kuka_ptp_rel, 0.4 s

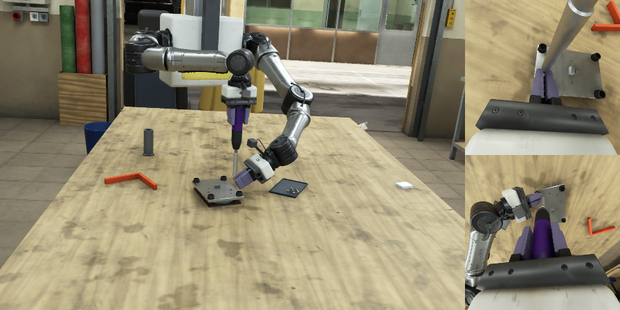R joints 90 20 -87 74 -91 93 -125, 621 -93 279, 0 1 -100, -4 -100 -1, 32. L joints 64 8 -85 48 -51 49 -82, 623 -73 76, -4 -84 -54, -100 4 1, 3. Torso joints 334. Base. Camera 1943 -690 633, -87 39 -31, 39 92 6

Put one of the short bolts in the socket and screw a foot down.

R: PTP_REL {A1 -0.16, A2 -0.09, A3 0.12, A4 -0.20, A5 -0.08, A6 -0.34, A7 3.84}
R: GRIP(0.0)
L: GRIP(0.0)
